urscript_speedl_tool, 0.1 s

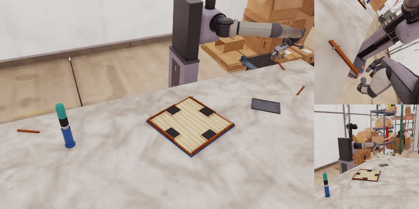R 813 900 1666, -2 100 1, -100 -2 -7, 10, tips 14 24 90, 14 56 91, 5 36 62, -8 34 55. Base. Camera 914, 0 61 79, 100 0 0

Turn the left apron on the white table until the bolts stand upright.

speedl(in_tool([0.016, -0.009, 0.009, 0.00, 0.00, 0.00]), a=5)
rq_move(223)
set_thumb([0.000, 0.000, 0.000])
set_index([0.000, 0.000, 0.000])
set_middle([0.000, 0.000, 0.000])
set_ring([0.000, 0.000, 0.000])
set_base([0.000, 0.000, 0.00])
